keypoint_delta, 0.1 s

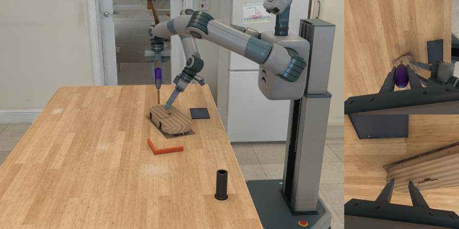R -28 725 2008, -53 85 7, -13 0 -99, 50. L -78 613 2051, 0 100 -1, 100 0 4, 34. Base. Camera 1562, 0 36 93, 100 1 0

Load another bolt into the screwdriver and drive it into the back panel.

R500500500 L500499501490500501510500501 B500500500
